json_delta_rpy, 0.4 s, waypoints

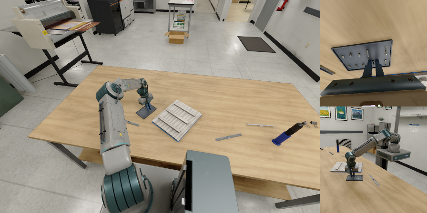R 144 -598 18, -28 19 -94, -57 -82 0, 10. Base. Head -80 47. Camera -63 71 785, 12 -67 -73, -98 -17 0

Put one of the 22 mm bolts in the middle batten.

{"arm": {"position": {"x": 0.0, "y": 0.0, "z": -0.5}, "grip": 0.00}, "head": {"pan": 0.4, "tilt": 0.0}}
